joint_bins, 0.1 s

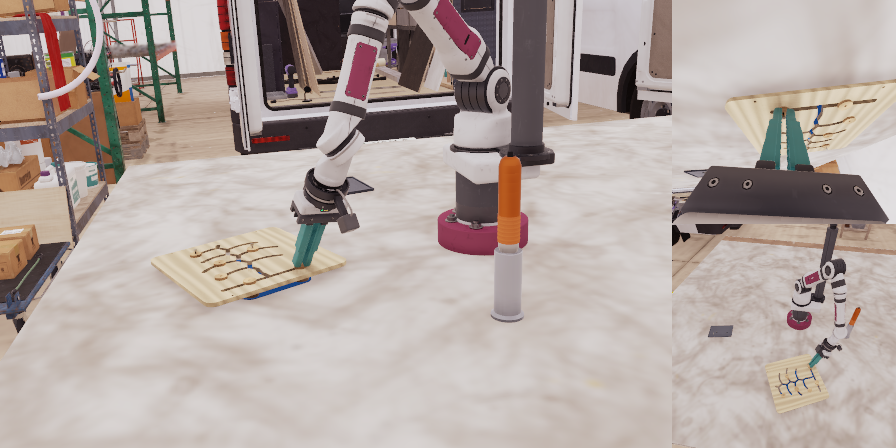R joints -34 40 117 -64 42 144, 358 100 42, 26 -40 -88, 94 30 14, 6. Camera 439 1155 443, -13 -94 -31, -99 15 -6

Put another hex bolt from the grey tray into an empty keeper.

128 128 128 128 128 128 67
